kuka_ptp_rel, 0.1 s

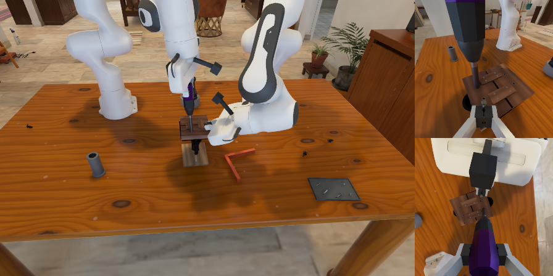R joints 20 -7 23 130 7 51 -36, 434 -4 313, 3 9 -100, 96 -27 0, 32. L joints 9 16 9 133 70 72 33, 448 64 181, -38 -84 -39, -91 42 0, 2. Camera 1118 3 669, -78 6 -63, 7 100 1

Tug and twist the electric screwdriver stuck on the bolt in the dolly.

R: GRIP(23.6)
L: PTP_REL {A1 0.52, A2 0.68, A3 0.48, A4 -0.63, A5 0.63, A6 -0.69, A7 0.16}
L: GRIP(0.0)
